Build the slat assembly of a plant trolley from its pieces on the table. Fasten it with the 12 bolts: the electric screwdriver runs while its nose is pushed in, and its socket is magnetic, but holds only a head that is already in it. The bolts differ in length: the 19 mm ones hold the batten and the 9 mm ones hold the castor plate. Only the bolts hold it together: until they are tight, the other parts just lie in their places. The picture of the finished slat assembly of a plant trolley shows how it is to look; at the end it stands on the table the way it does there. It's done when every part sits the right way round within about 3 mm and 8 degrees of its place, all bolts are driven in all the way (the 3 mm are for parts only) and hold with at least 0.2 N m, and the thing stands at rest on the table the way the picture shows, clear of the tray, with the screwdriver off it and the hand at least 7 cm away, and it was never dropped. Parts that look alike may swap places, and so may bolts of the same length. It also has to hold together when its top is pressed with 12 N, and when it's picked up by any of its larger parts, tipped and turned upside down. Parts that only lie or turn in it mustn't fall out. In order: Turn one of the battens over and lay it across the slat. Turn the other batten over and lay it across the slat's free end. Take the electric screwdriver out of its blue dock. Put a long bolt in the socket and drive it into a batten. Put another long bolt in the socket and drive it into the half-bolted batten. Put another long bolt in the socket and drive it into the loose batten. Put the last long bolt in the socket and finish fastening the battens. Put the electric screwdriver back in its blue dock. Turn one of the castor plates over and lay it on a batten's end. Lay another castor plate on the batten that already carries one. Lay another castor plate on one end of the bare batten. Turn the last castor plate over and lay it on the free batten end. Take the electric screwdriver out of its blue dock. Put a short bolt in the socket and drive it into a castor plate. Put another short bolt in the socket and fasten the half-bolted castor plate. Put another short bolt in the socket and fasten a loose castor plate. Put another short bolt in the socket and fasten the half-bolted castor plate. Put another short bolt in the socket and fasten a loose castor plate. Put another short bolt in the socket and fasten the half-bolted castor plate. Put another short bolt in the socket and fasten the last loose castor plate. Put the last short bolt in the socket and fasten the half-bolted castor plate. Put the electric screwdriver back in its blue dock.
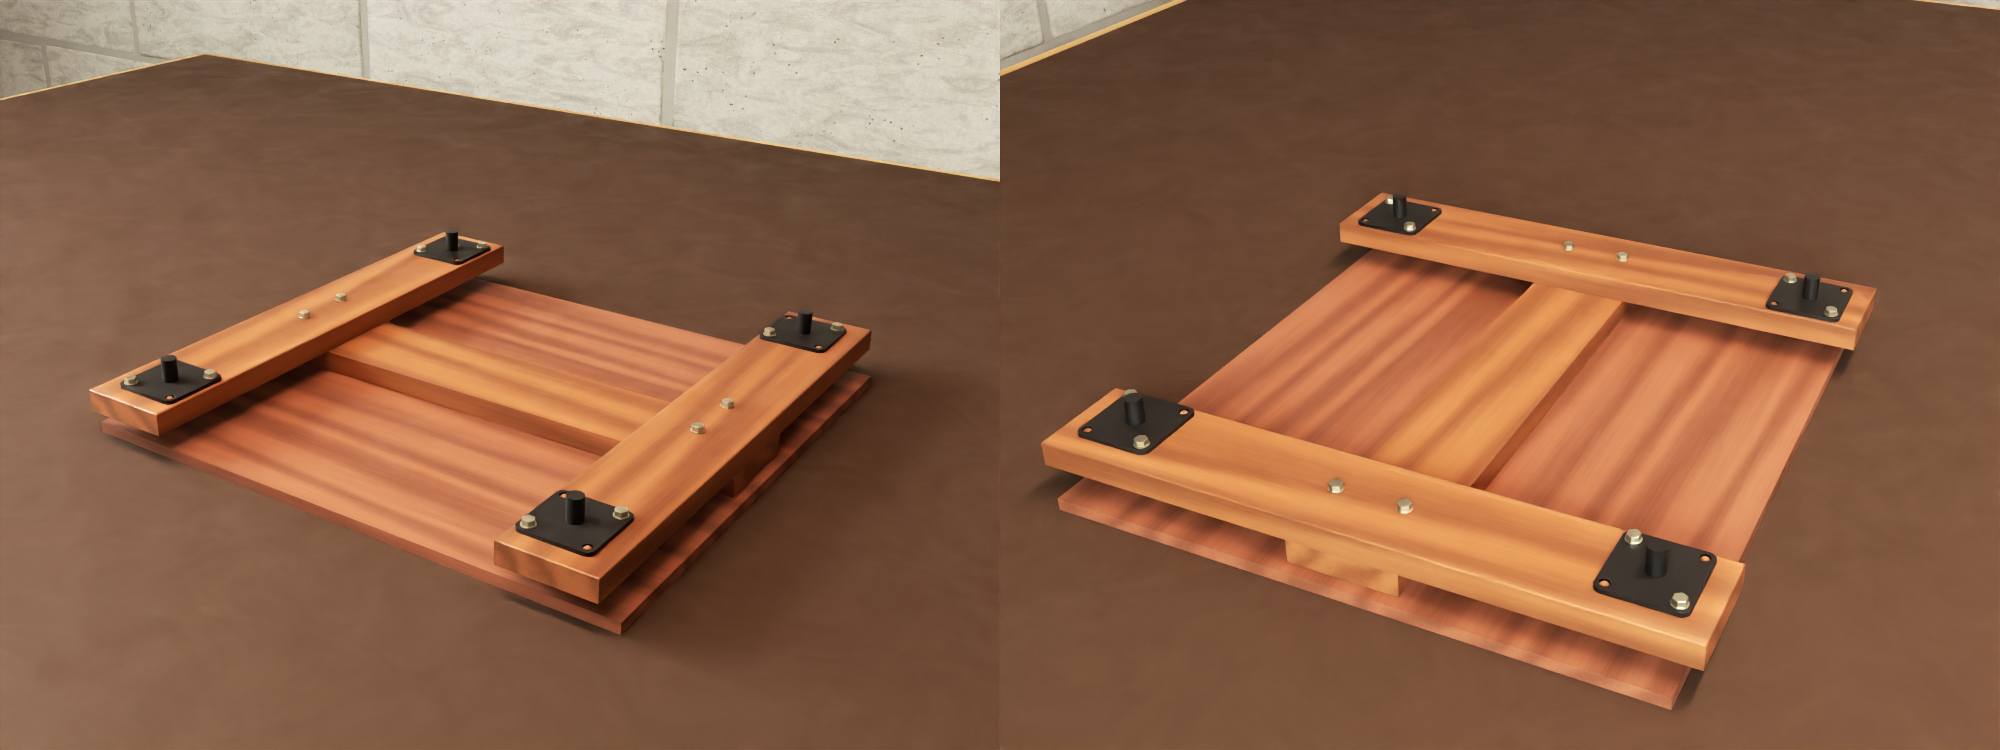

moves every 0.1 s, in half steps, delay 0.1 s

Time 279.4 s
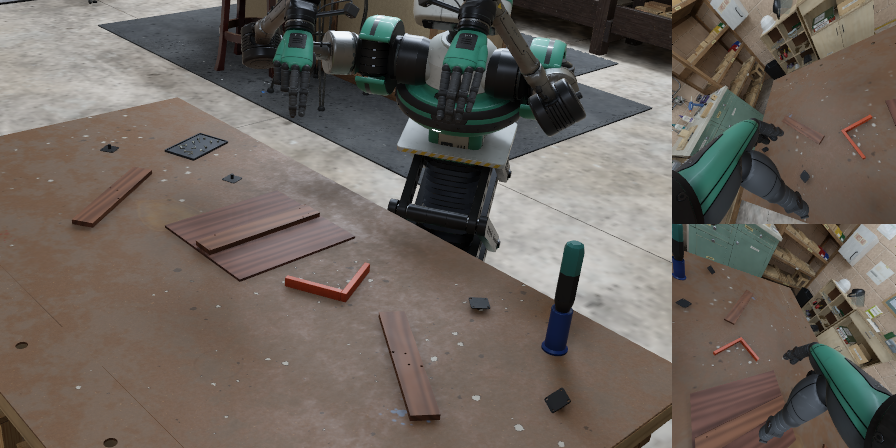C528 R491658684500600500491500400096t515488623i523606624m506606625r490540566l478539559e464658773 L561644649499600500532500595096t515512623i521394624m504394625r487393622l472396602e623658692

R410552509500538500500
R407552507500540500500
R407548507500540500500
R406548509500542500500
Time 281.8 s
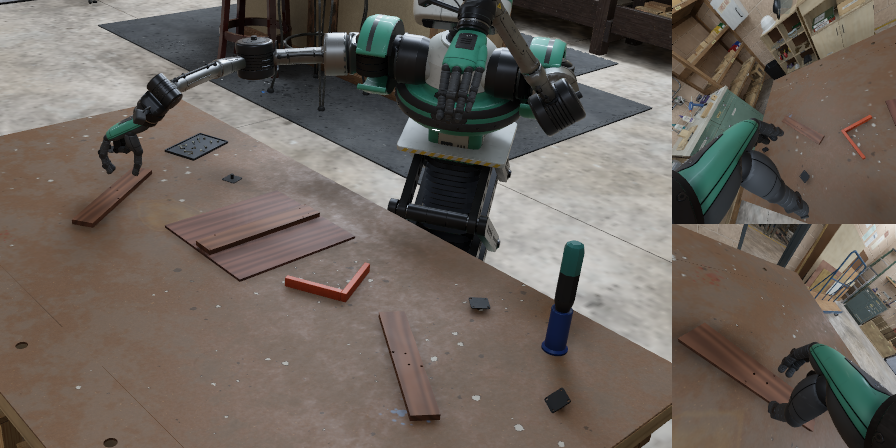C528 R388722728501600500403501523046t515516625i524577626m506578626r490541566l479540559e459673794 L561644649499600500532501595096t515512623i521394624m504394625r487393622l472396602e623658692

hold
R502498501499500502500
hold
R500498500
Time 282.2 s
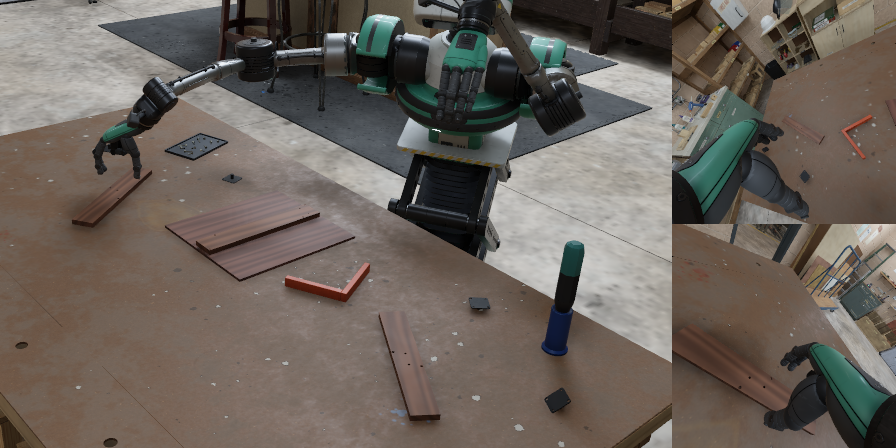C528 R386723729500600500403500526072t515503625i524591626m506591626r491540566l479539560e459673794 L561644649499600500532500595096t515512623i521394624m504394625r487393622l472396602e623658692

hold
hold
hold
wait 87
R500504500
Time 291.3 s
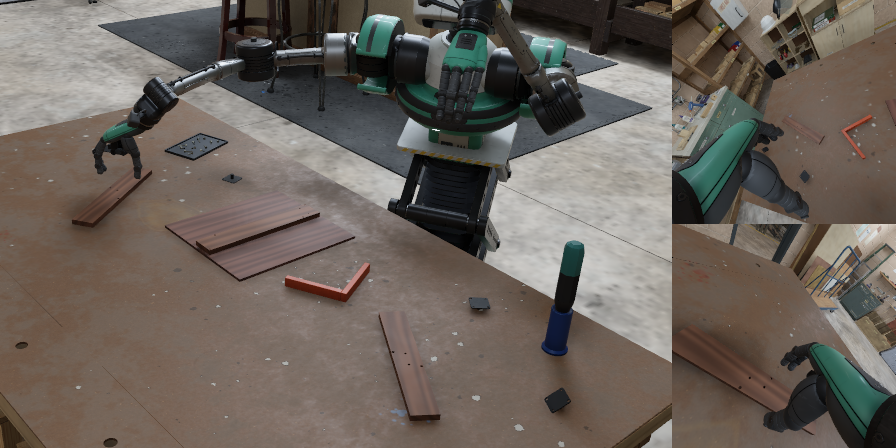C528 R386723729500600500403500526074t515502625i524591626m506592625r491540566l479539560e459673794 L561644649499600500532500595096t515512623i521394624m504394625r487393622l472396602e623658692

R497522501
R495538501
R496544502e499504497
R499540502
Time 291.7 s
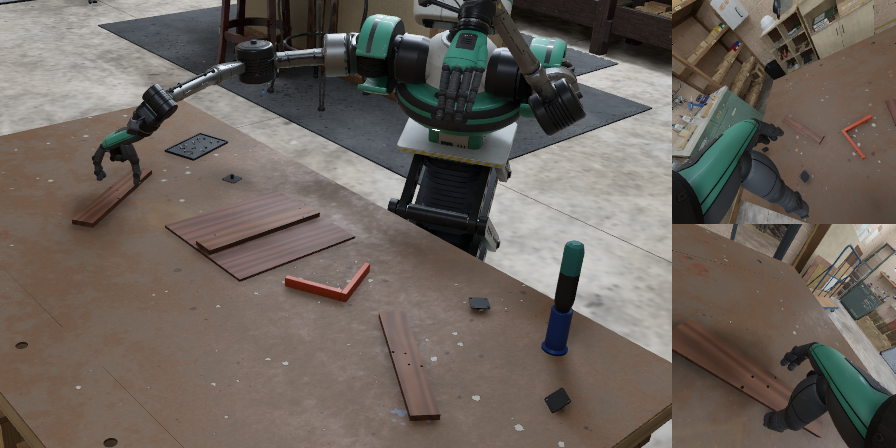C528 R385729729500600500403500526074t515502625i524591626m506592625r491540566l479539560e460674793 L561644649499600500532500595096t515512623i521394624m504394625r487393622l472396602e623658692

R499532502
R500524500
R502512501
R502504501
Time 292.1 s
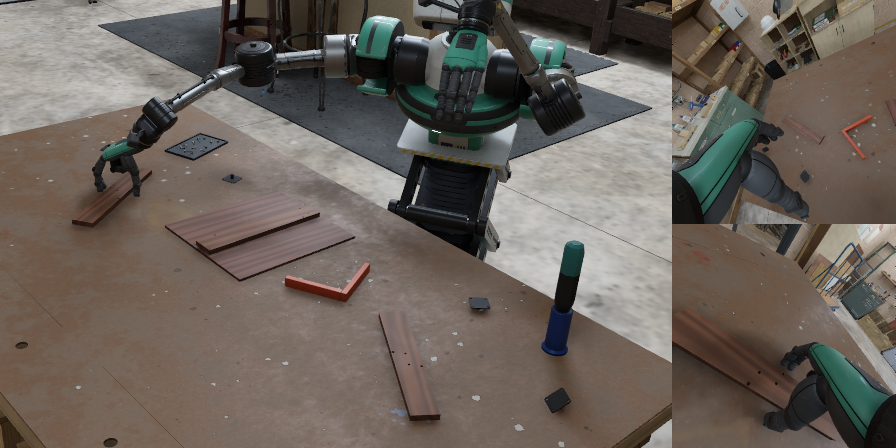C528 R385735729500600500403500526074t515502625i524591626m506592625r491540566l479539560e460676792 L561644649499600500532500595096t515512623i521394624m504394625r487393622l472396602e623658691

R500504500500500500500
Rm500499500
Rt500503500i500499500m500498500l500500499
Rt500511500i500495500m500494500r500500498l500501498
R500502500t501524499i499488500m500488499r500500497l501500497
Rt502537495i499482499m500481497l501500497
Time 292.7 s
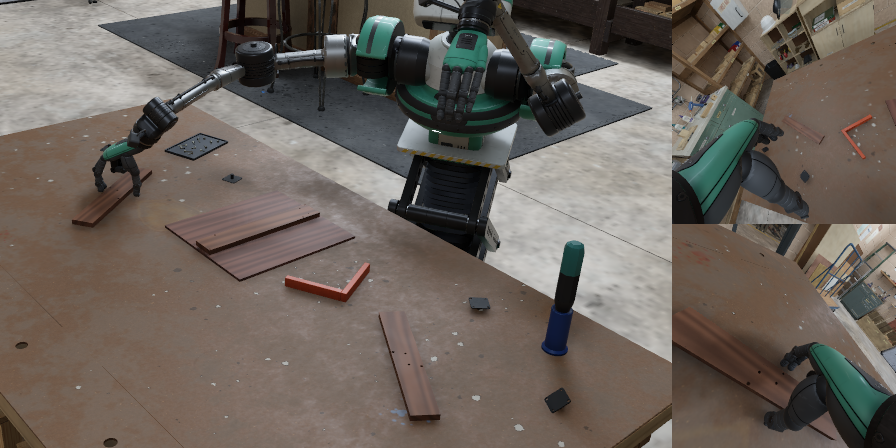C528 R385735729499600500403499526068t515505625i523588626m506589625r491541565l479539558e460676792 L561644649499600500532501595096t515512623i521394624m504394625r487393622l472396602e623658691

Rt503536493i499482498m500482497r499500497l501500497
Rt503531490i499480496m499481496r499500497
Rt503531490i499480496m499481496r500500497l500500498
Rt503532490m499481496r500500497l500500498
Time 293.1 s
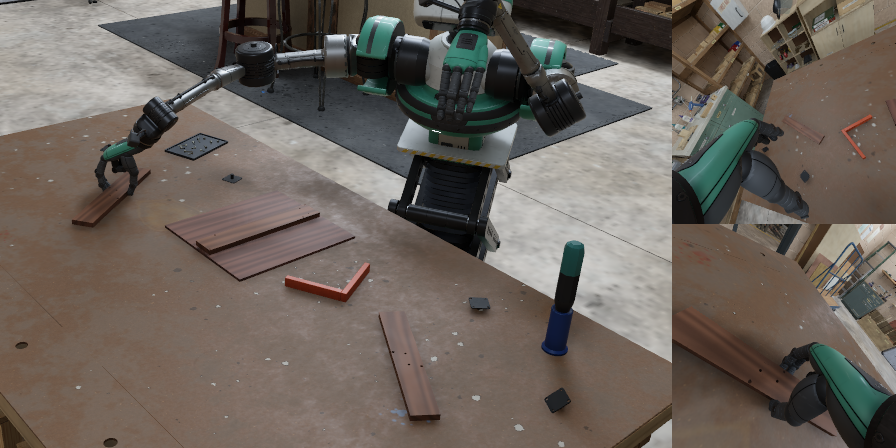C528 R385735729500600500403500526044t515520624i523578625m506578624r490540561l479539555e460676792 L561644649499600500532500595096t515512623i521394624m504394625r487393622l472396602e623658691

R499502502l500501498
Rr500501497l500501498
Rl500501498
Rm500483495
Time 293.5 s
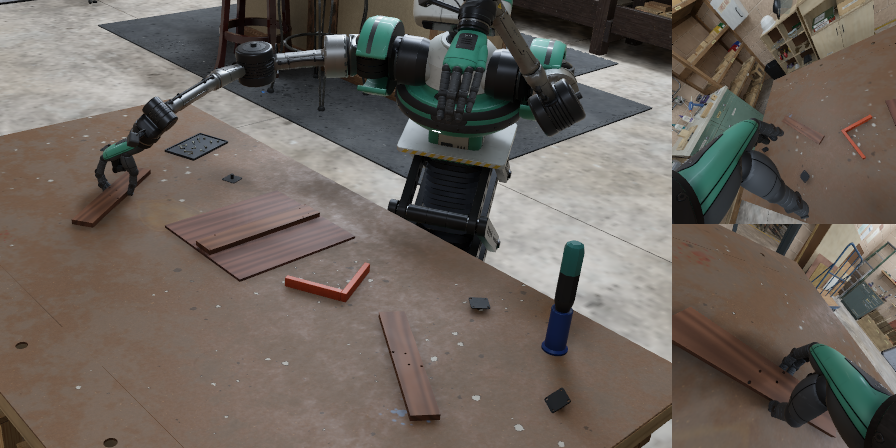C528 R385735729500600500403500526044t515519624i523577625m506577625r490541558l479540552e460676792 L561644649499600500532500595096t515512623i521394624m504394625r487393622l472396602e623658691

Rr500501499l500501499
hold
Rr499501499
Rr499501499
Li501500500r500505501
Rr500501499 Lm501500500r500528499l501515506
Li502500500m502500500r501560478l505546502
Lr502558452l507563477
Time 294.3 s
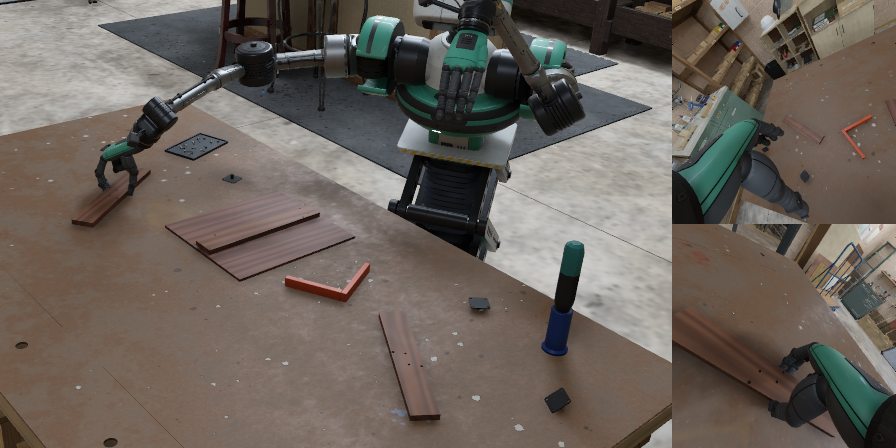C528 R385735729500600500403500526044t515519624i523577625m507577625r490543556l478541551e460676792 L561644649499600500532500595096t515512623i522395624m504394625r487403623l472399604e623658691

Lr504532448l506546454
Lr502507468l503517460
Lr500500489l501501482
Ll500498495
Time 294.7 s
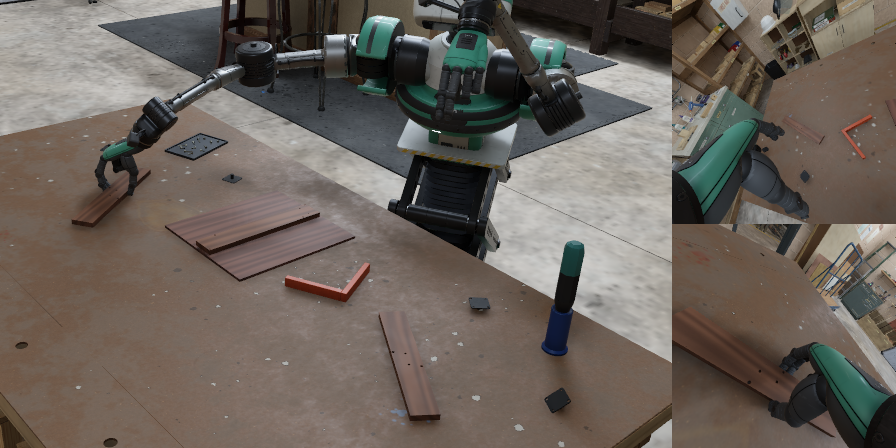C528 R385735729500600500403500526044t515519624i523577625m507577625r490543556l478541551e460676792 L561644649499600500532500595096t515512623i523394624m506394625r490460572l479463572e623658691

Lr500500499l500499497
Ll500499497
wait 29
Ri498483497
hold
hold
hold
hold
hold
hold
hold
hold
hold
hold
R499496502498500499500 L500500507501500503500e510498499
R499474502493496491500m499482494 L509498528502498508500e534496495
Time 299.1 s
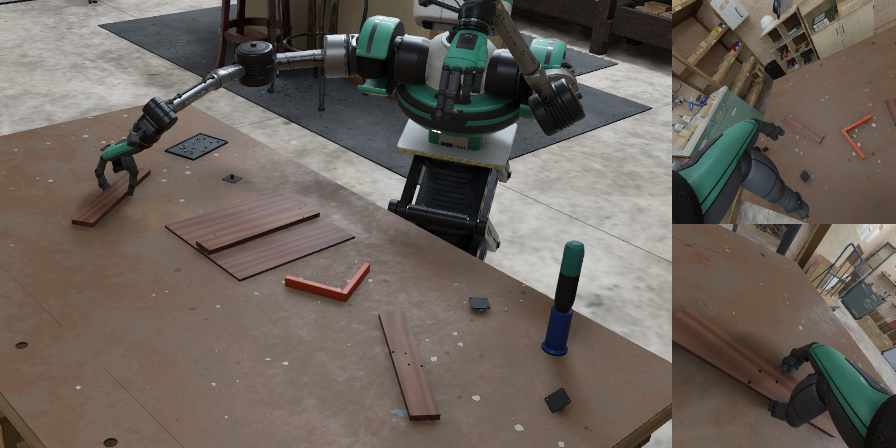C528 R385735729500600500403500526044t515519624i523577625m507577625r490543556l478541551e460676792 L561644649499600500532500595096t515512623i523394624m506394625r490460566l478461560e623658691

R503448499486492485500t503534489i499483497 L519496554503498514500e558496493
R518426490479488480500 L533500578507496520500e575502491
R538426476476486481500 L540502592509494524500e582510496
R562450455480486486500 L544508598511494528500e584516499
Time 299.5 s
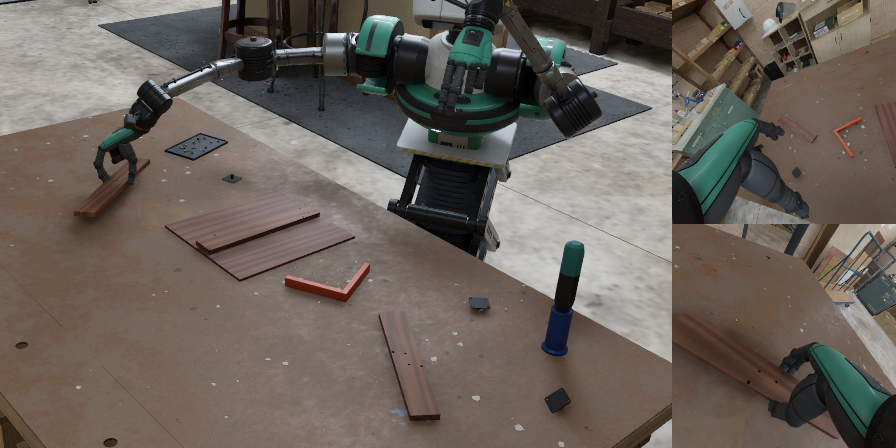C528 R386726728509599491403511520043t516519624i523577625m506577624r490543556l478541551e459672796 L563644659490599501530502595096t515512623i523394624m506394625r490460566l478461560e633658690

R576472439484488492500 L540512592514494532500t500499500i500501500m500501500e592514506
R579486435486490496500 L540530566522490537500e599526513
R576486436485490498500t502534489 L536542533530486539500t500497501i500502501m500503500e603536522
R578482437485490498500 L529546506537484539500e597538528
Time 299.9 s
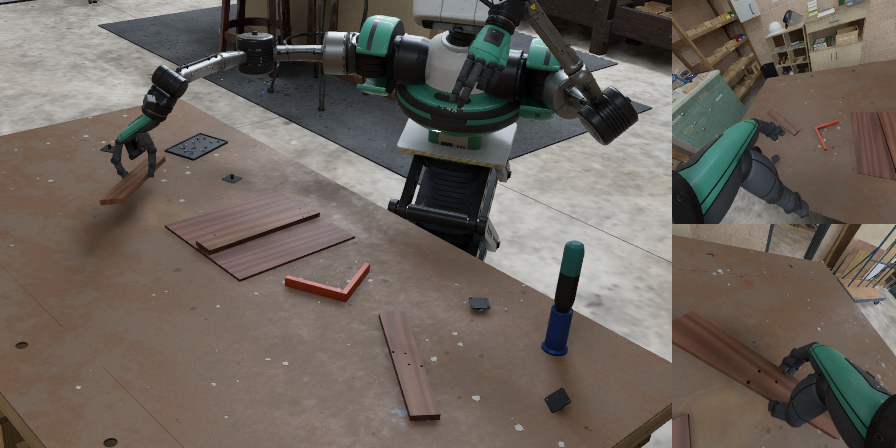C528 R401719717517596480402519509043t516519624i523577625m506577624r490543556l478541551e459671799 L571647678467594509525499597096t515511623i523396624m506394625r490460566l478461560e653662691

R580482441485490498500 L522548487542484539500t500496501i500504501m500503500
R583484443484490495500 L516552473543484537500t500494501m500501500l501500499
R585482444485488491500 L514554462541484536500t500486503i500507502m500505501r500499498l501500498e557558534
R586482449483486485500 L512558453541482536500t501473502i500513502m500513501r500500497l501500497
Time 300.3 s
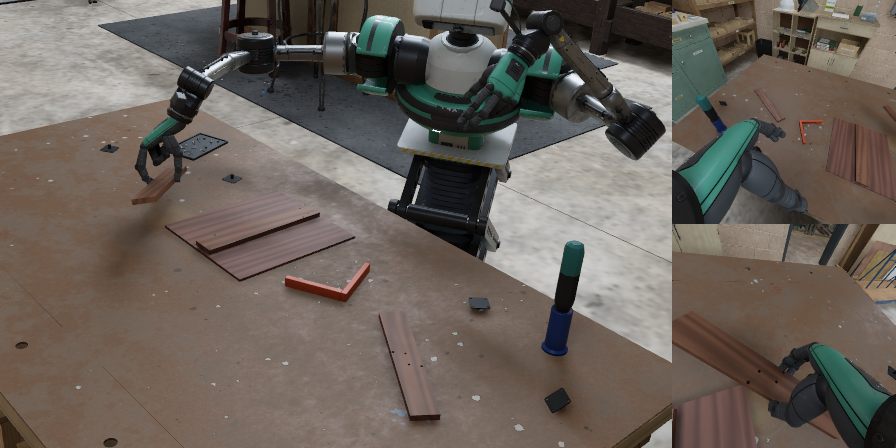C528 R418715704520593471402521500043t516519624i523577625m506577624r490543556l478541551e459671800 L574657677441576527516478596093t515506624i523399626m506398625r490460566l479461560e670673697

R586482454480486483500 L511562451540482538500t501471501i500515502m500514500r500500497
R587484456481488481500 L507564450540484538500t502463495i499519500m500518498r500500497l500500497
R590484456481488481500 L503564453541484536500t501475493i499514498m500514498r500500497
R591488457481486481500 L503562453541482536500t499515498i501501497m500504500r500500502l500500502
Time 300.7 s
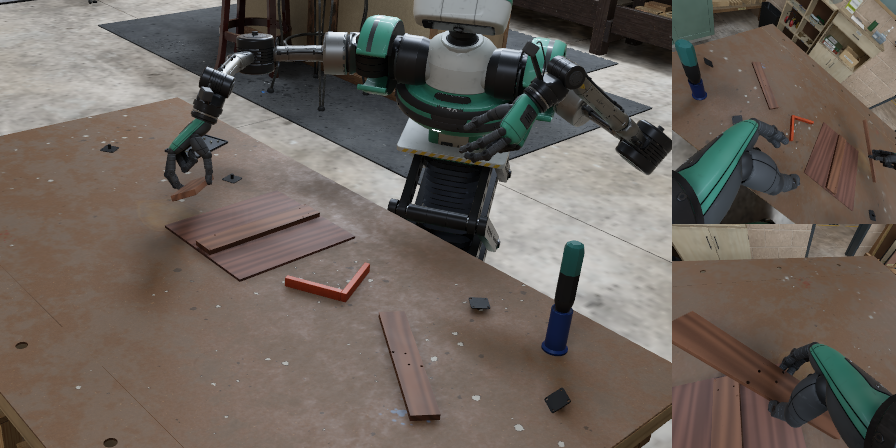C528 R437711693533586462406531488043t516519624i523577625m506577624r490543556l478541551e459671799 L576668667420547537515455588043t516473626i523417628m506414625r490460563l479460557e679684705

R592490460482486480500 L503560455539482535500t498525501i501496498m500500501r500499504l500500503
R594486463482486480500 L499554462538482534500t499528502i501490500m500493501
R595484466482488480500 L484548472534484532500t500507500i500501500m500501500r500500502l500500502
R594484468483488478500e499500490 L463536487523490521500t500505500i500497500m500497500
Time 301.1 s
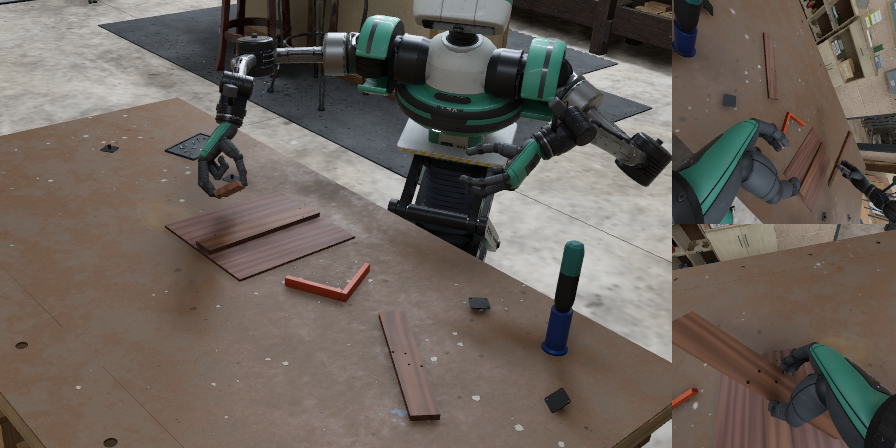C528 R457709684549575455413541474043t516519624i523577625m506577624r490543556l478541551e459673798 L576680658407513535519435574054t515486624i523418625m506418625r490459565l479460559e682694711

R594484468484488476500 L446522500510496511500t500508500i500493500m500493500e471520490
R594482472485488475500 L437508511502498504500t500510500i500490500m500490500
R598480477485488475500t501534489 L439498517
R600488481487486476500 L446502519
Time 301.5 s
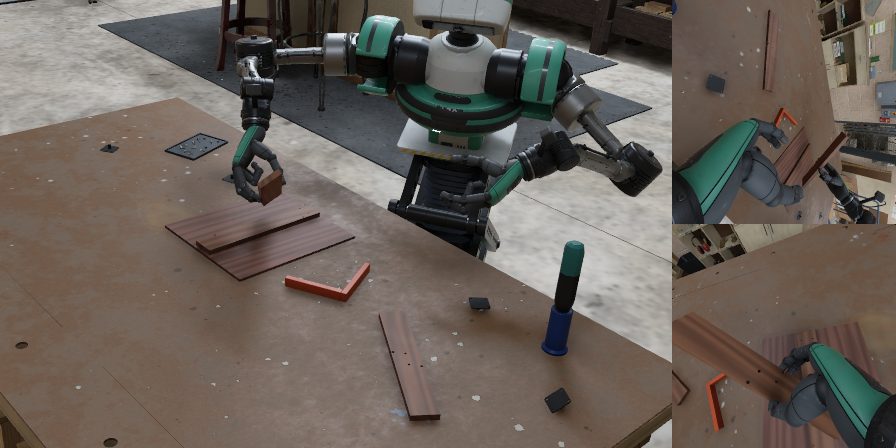C528 R476705678562562452422550463043t516519624i523577625m506577624r490543556l478541551e459672795 L567685656405499532523430567067t515494624i523412626m506412626r490460566l479461560e677699710

R601488479487486476500 L461500514
R599486483487488476500 L480502507
R600482485488488474500t503534489 L493500503
R601480491489486472500
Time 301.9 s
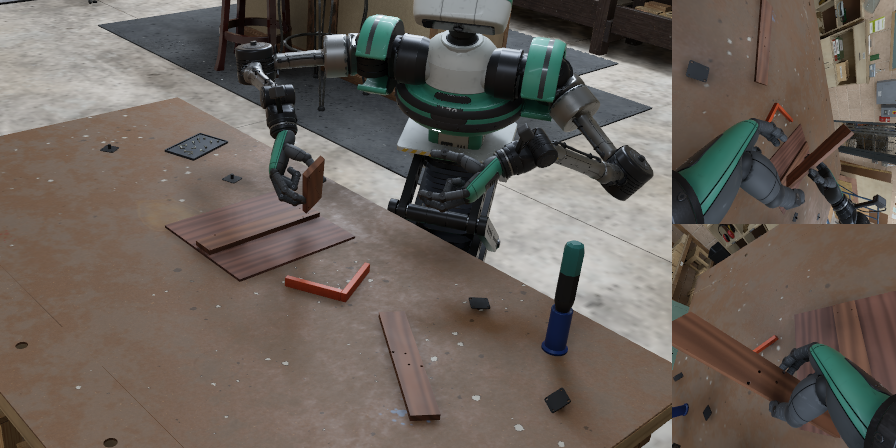C528 R500701673578543454437560450043t515519624i523577625m506577624r490543556l478541551e460675791 L557685659405499532523430568076t515499624i523408626m506408625r490460566l479461560e672701708

R604482495490486471500
R604486495491486469500
R602486493491486469500
R596484495492486470500
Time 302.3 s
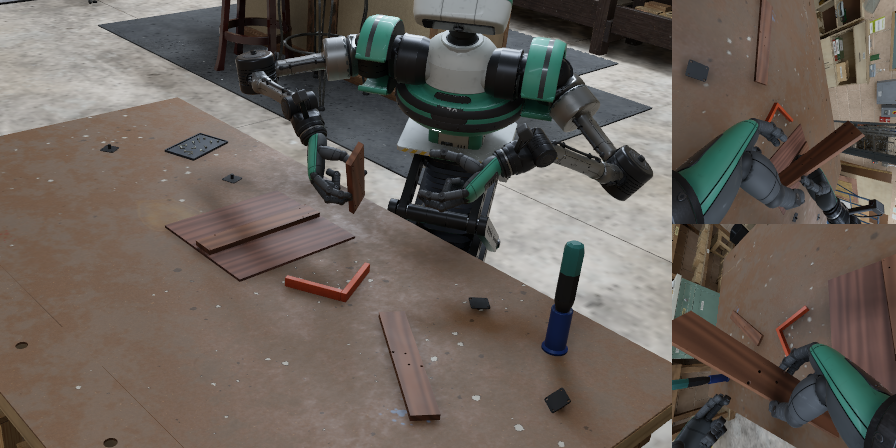C528 R522697672589522460456567440043t515519624i523577625m506577624r490543556l478541551e461680786 L557685659405499532523430568076t515499624i523408626m506408625r490460566l479461560e672701708

R586486496492488474500e511520469
R567492498493492480500
R547498500497494486500
R523502500
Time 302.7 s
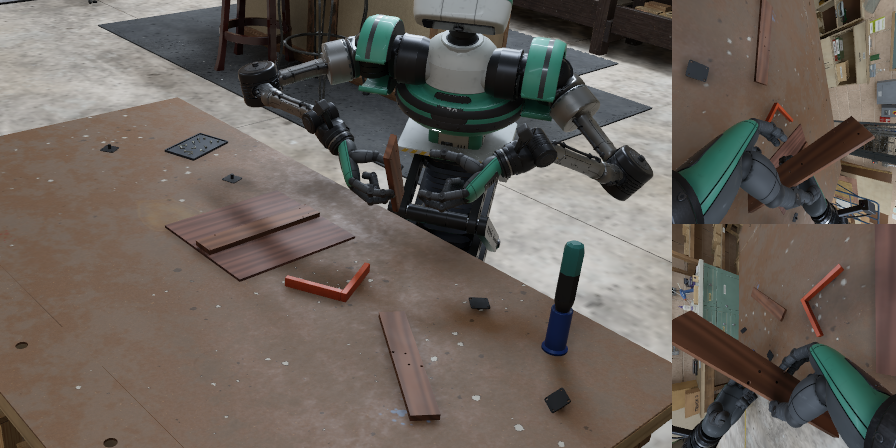C528 R541694671594503467474570433043t515519624i523577625m506577624r490543556l478541551e464684780 L557685659405500532523430568076t515499624i523408626m506408625r490460566l479461560e672701708

R504500500499500497500
R499498502498500499500
hold
R500498500
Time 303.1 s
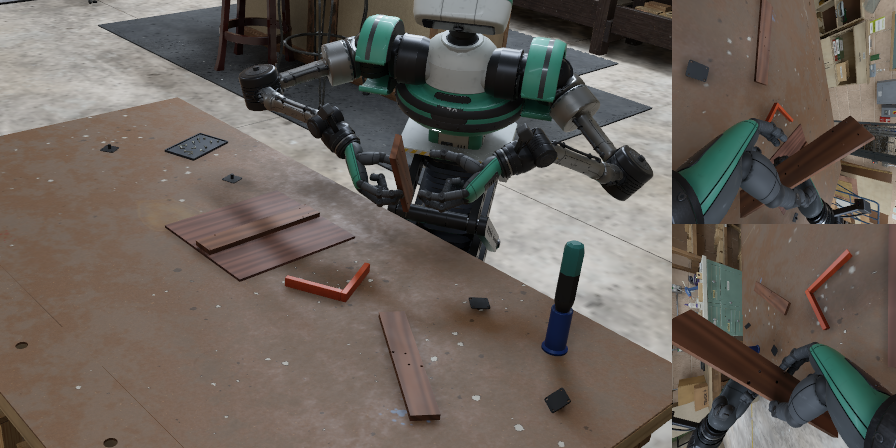C528 R543694671595499468478571433043t515519624i523577625m506577624r490543556l478541551e464686779 L557685659405500532523430568076t515499624i523408626m506408625r490460566l479461560e672701708

hold
hold
hold
hold
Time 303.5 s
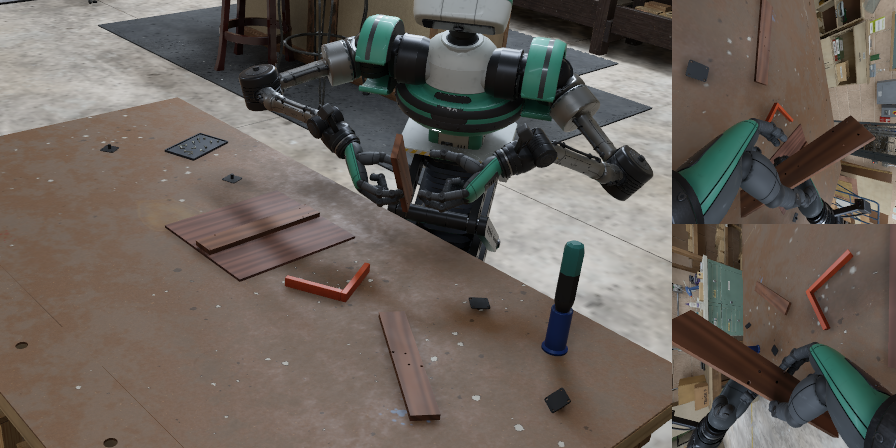C528 R543694671595499468478570432043t515519624i523577625m506577624r490543556l478541551e464686779 L557685659405500532523430568076t515499624i523408626m506408625r490460566l479461560e672701708

Rt504534489
hold
hold
hold
hold
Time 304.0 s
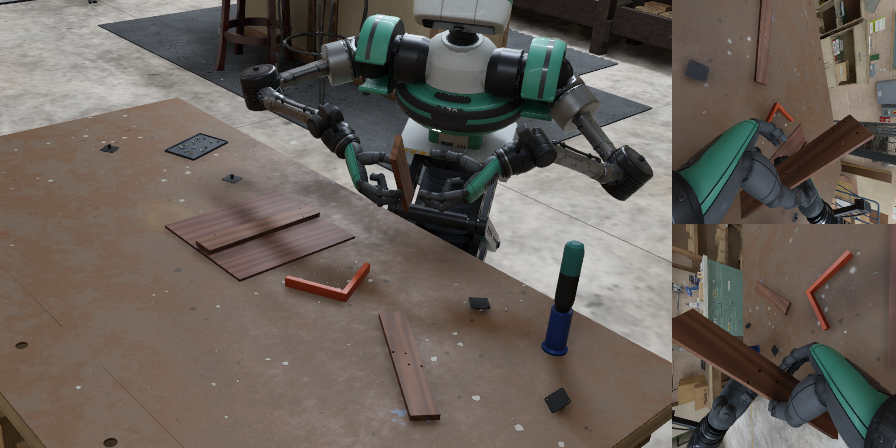C528 R543694671595499468478570432043t516519624i523577625m506577624r490543556l478541551e464686779 L557685659405500532523430568076t515499624i523408626m506408625r490460566l479461560e672701708

Rt502534489
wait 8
L499500502
L481504508501500503500
L463510515501500505500
R500500500 L455512517501500505500
L458508515501500505500
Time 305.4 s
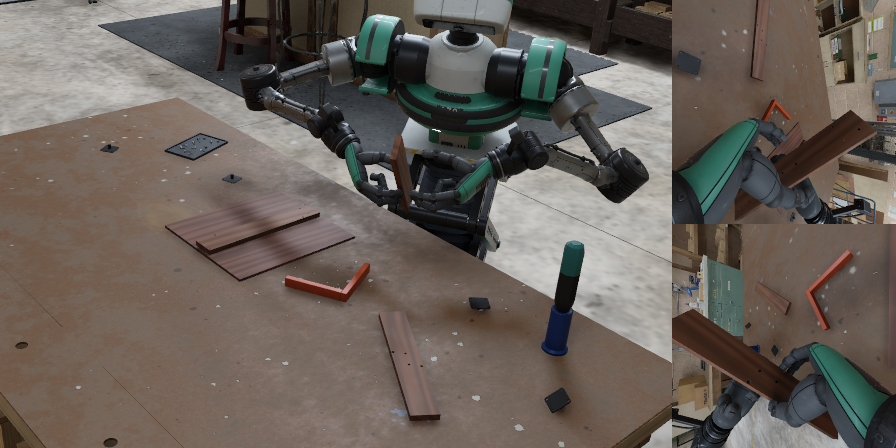C528 R543694671595499468478570432043t516519624i523577625m506577624r490543556l478541551e464686779 L552686661405497532525430567076t515499624i523408626m506408625r490460566l479461560e670702707

L468504511
L475500511
L486500508
hold
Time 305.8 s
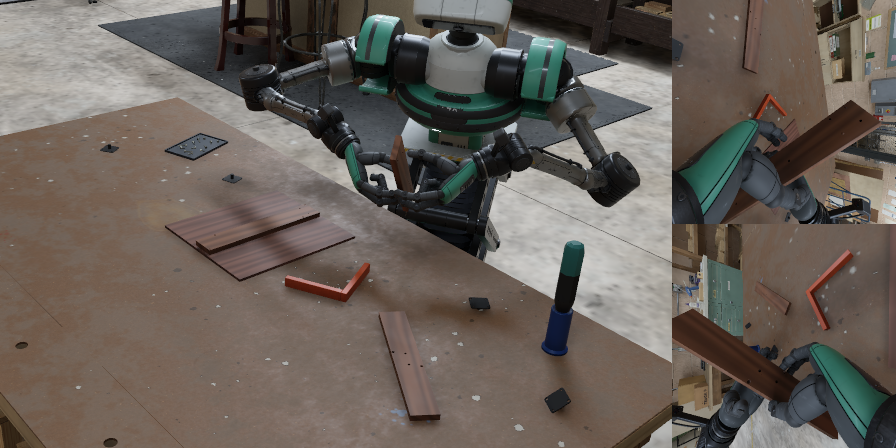C528 R543694671595499468478570432043t516519624i523577625m506577624r490543556l478541551e464686778 L545687663405495532526430567076t515499624i523408626m506408625r490460566l479461560e665704706

Rt501533490
hold
hold
Lt500497500i500501500m500502500
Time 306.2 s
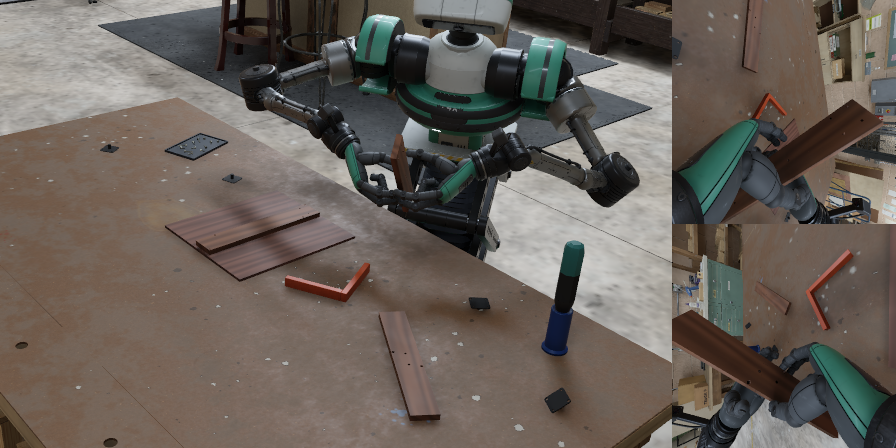C528 R543694671595499468478570432043t515519624i523577625m506577624r490543556l478541551e464686779 L545687663405495532526430567076t515499624i523408626m506408625r490460566l479461560e664704706

Lt500491500i500507500m500508500
Lt500487500i500511500m500512500
Lt500488500i500511500m500512500
Lt500489500i500511500m500512500
Lt500490500i500512500m500512500
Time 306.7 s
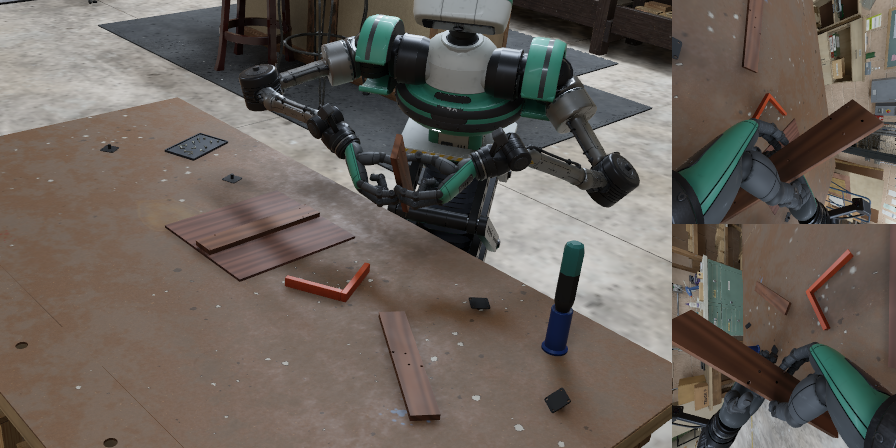C528 R543694671595499468478570432043t515519624i523577625m506577624r490543556l478541551e464686779 L545687663405495532526430567057t515489624i523417626m506417625r490460566l479461560e665704706

Lt500503500m501500500
Rt503534490 L500498500t501491499i500503499m500504498r500500499l500500499
Rt504534489 Lt502477495i499507498m500509496r500500497l500500497
Lt503466491i499512497m499514495l501500497
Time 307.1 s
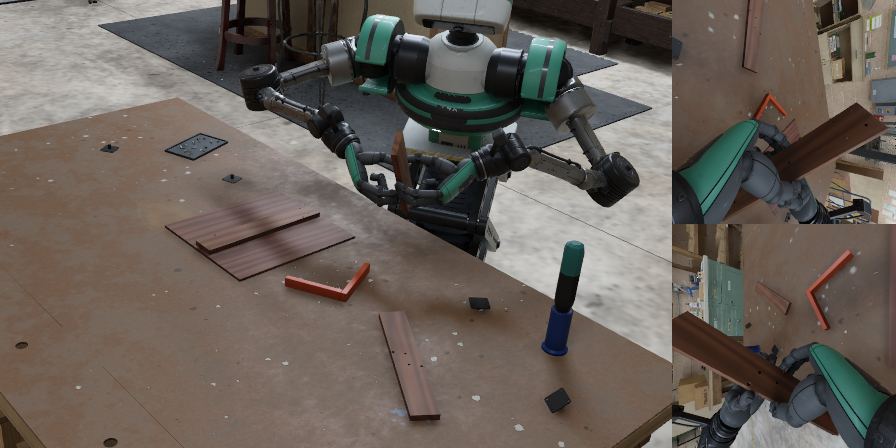C528 R543694671595499468478570432043t514519624i523577625m506577624r490543556l478541551e464686779 L545687663405495532526430567047t515486625i524425626m506424626r490460566l479461560e664704706

Lt503469492r500500497
Lt503468491i498517496m499517495r500500497l501499498
Ll500500498
Lr500500497l500500498
Li499516497l500500498
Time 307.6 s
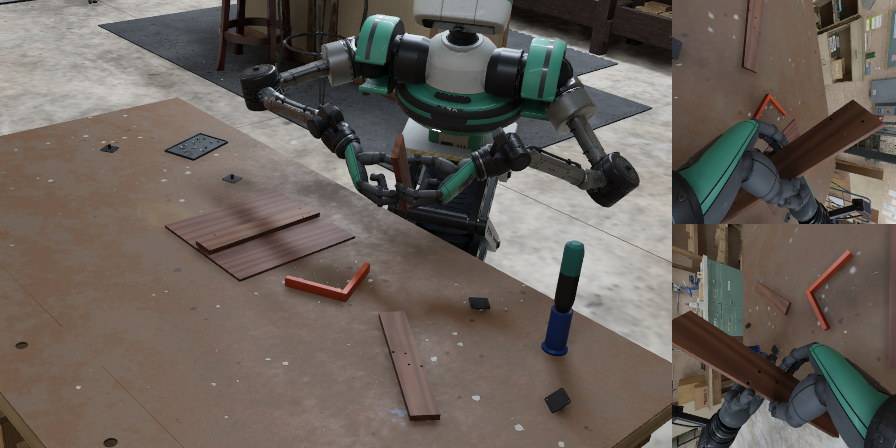C528 R543694671595499468478570432043t515519624i523577625m506577624r490543556l478541551e464686778 L545687663405495532526430567044t515483624i523424625m506424625r491460561l479460555e664704706

Lr499500497l500499498
Ll500499498
Lr500499498l500499498
Rt502526493i499487498m500486496 Ll500499498
Rt501509499i500496500m500495499 Lr500499499
Rt500499500i500501500m500501500 Lr499499499
Rt500499500i500501500 Lt502468491r499499499
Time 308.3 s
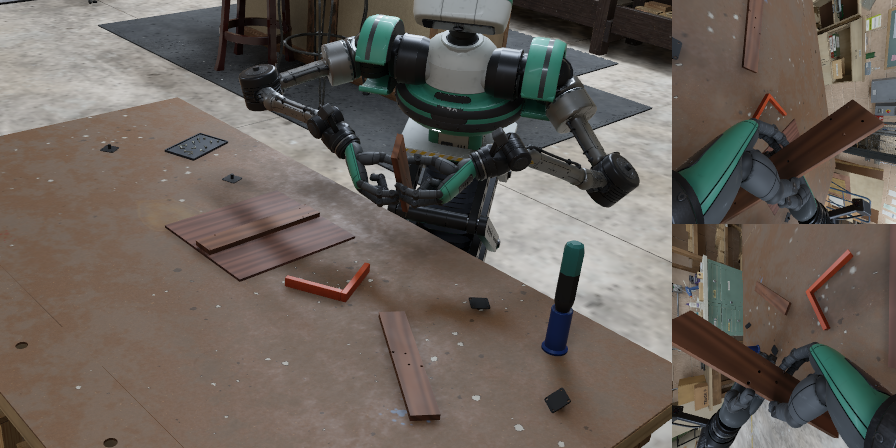C528 R543694671595499468478570432044t515518624i523577626m507577624r490543556l478541551e464686778 L545687663405495532526430567044t516483624i523424625m506424625r490459557l478458551e664704706

Rt500499500i500502500m500502500 Lr500498499
Rt500499500i500502500m500502500
Rt500494500i500506500m500506500r500499501l500499501
Rt500489500i500510500m500511501r500499502l501498503
Rt500488500i500510500m500511501r500498506l501498505
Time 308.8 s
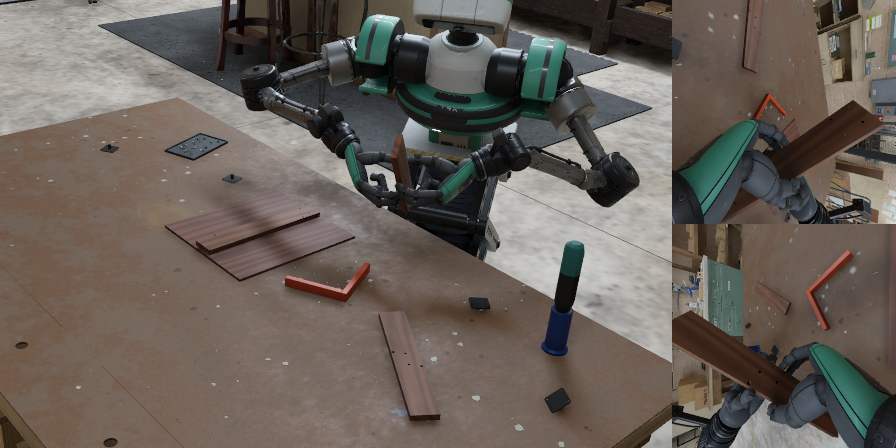C528 R543694671595499468478570432055t515513625i523583626m507583625r490542556l478541552e464686779 L545687663405495532526430567044t515483624i523424625m506424625r490457556l478458551e664704706

Ri500505500m500506501r500499504
Rt500497500m500501500r500497504
Rr500498503l500500502
Rr500499503
Rl500500502
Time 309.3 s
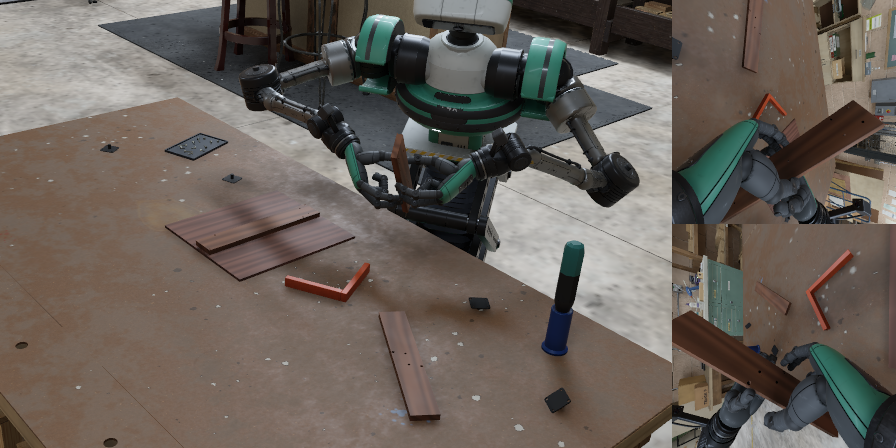C528 R543694671595499468478570432073t515503625i523590626m507591626r490539563l479539556e464686779 L545687663405495532526430567044t515483624i523424625m506424625r490457556l478458551e664704706

hold
Rr500501501l500500502
Rr500501501
Rr500501501 Lm500517496
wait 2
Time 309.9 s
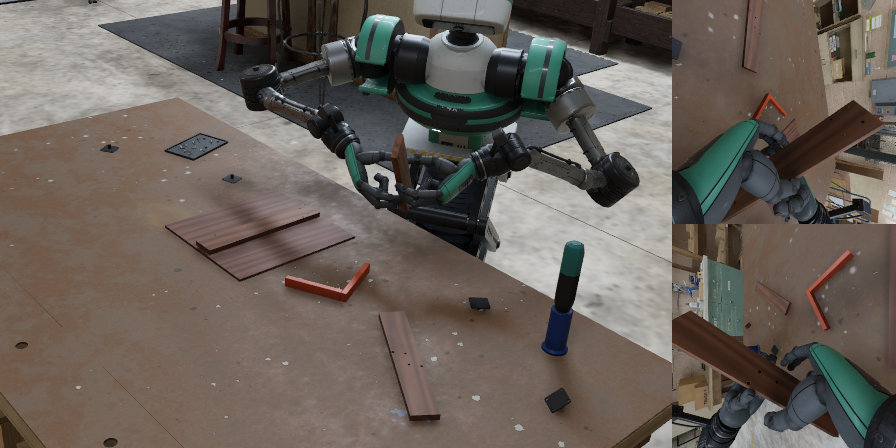C528 R543694671595499468478570432073t515503625i523590626m507591625r490540566l478539559e464686779 L545687663405495532526430567044t515483624i523424625m506424625r490457556l478458551e664704706

Lm500517495
hold
Lt503468491
hold
hold
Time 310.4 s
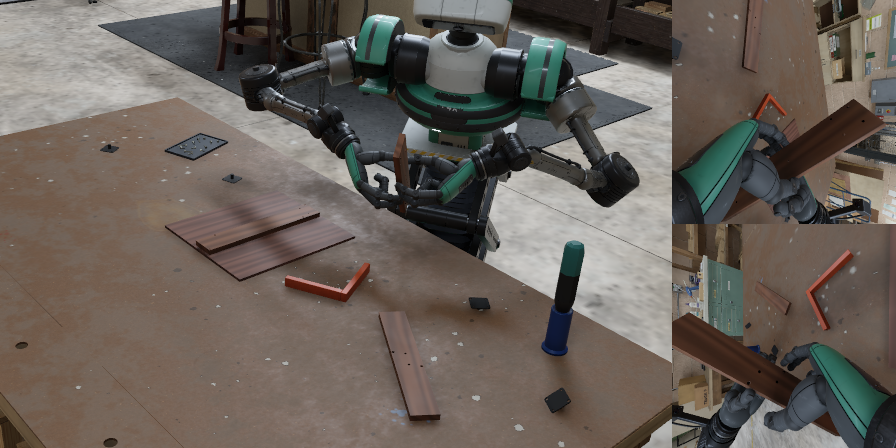C528 R543694671595499468478570432073t515503625i523590626m507591625r490540566l478539560e464686779 L545687663405495532526430567044t515483624i524424625m506424626r490457556l478458551e664704706

hold
hold
Lt504468491
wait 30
R499500502
R481498508 L499502497493506500500
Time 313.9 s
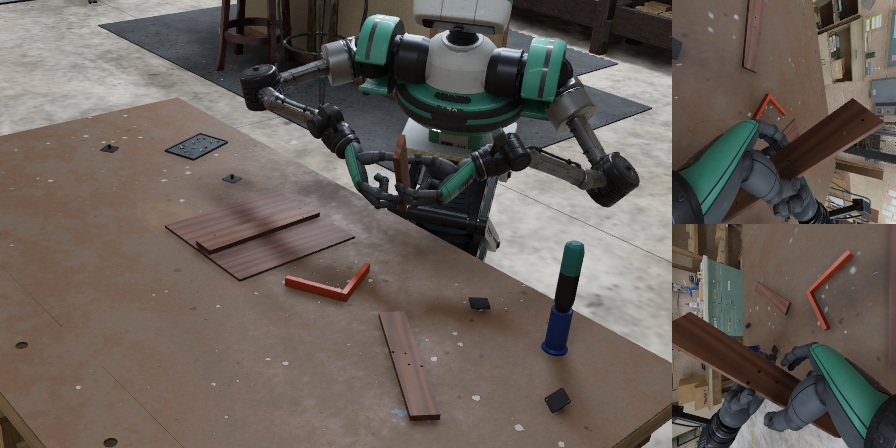C528 R543694671595499468478570432073t515503625i523590626m507591625r490540566l478539560e464686779 L545687663405495532526430567044t516483624i524424625m506424626r490457556l478458551e664704706

R457498516 L499506495483516501500
R436498522498496508500 L501510491473526502500
R427500524497492517500 L502512489466532503500
R434498521496484530500 L504514486461534502500
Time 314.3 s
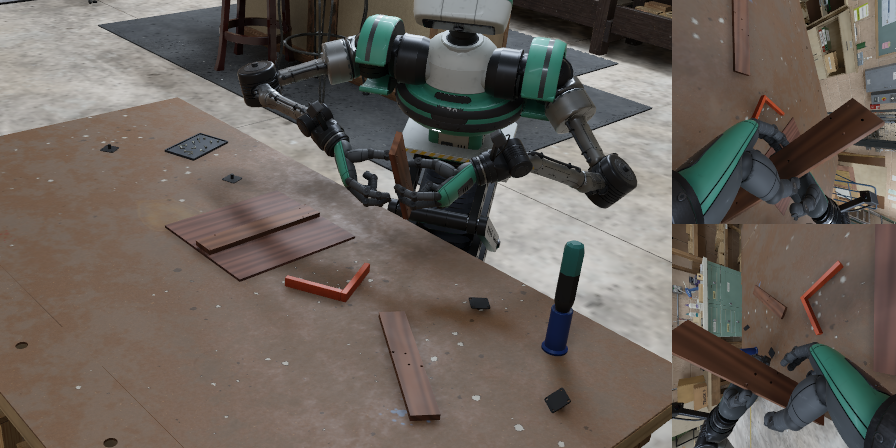C528 R536694674595501469477569432072t515503625i523590626m507591625r490540566l478539560e463685784 L545689662409499542534438571044t516483624i524424625m506424626r490457556l478458551e663705706

R448496517493478543500 L504516486461536502500
R455492513489474549500 L503516488458538503500m499517494
R455492513489474549500 L503514490458538503500
R455492513491474550500 L503512490458536503500
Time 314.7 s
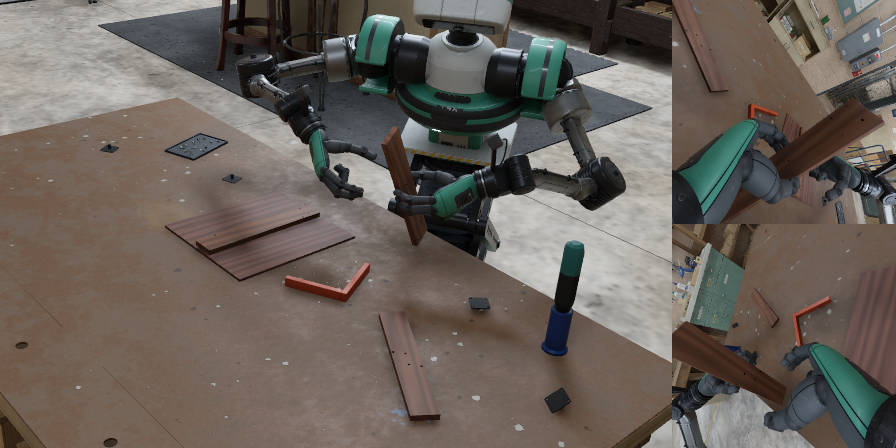C528 R525694678595522480470560426072t515503625i523590626m507591625r490540566l478539560e461681787 L546692660421510560551456574044t516483624i524424625m506424626r490457556l478458551e656706704

R457490516491476550500 L502512492458536503500
R459490517491476550500 L501512491458536503500t502468491
R456492518491474550500e497476498 L502512492460538501500
R455494517491474550500 L502514492460538501500
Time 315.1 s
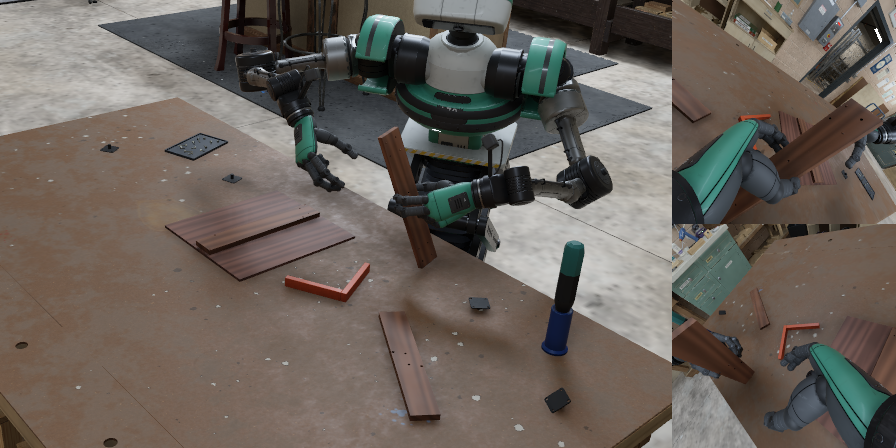C528 R513694682581558495466540415072t515503625i523590626m507591625r490540566l478539560e461677786 L547697659441532574573482566044t516483624i523424625m506424625r490457556l478458551e647703700

R456496515491476550500 L501516494458536503500
R460498516491476550500 L501516494458536503500
R465500519491474550500 L504514493460536501500m500516495
R464500521491474550500 L504512493460538501500
